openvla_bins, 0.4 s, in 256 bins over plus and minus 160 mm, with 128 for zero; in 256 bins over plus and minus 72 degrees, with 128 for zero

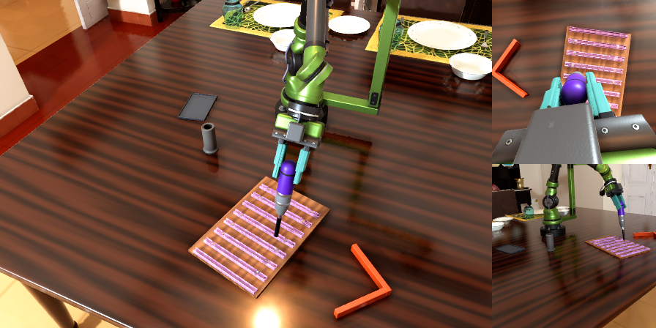R 88 22 879, -22 95 23, -93 -28 25, 35. Camera 819, -4 -74 -68

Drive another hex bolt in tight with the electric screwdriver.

130 143 119 128 128 128 0
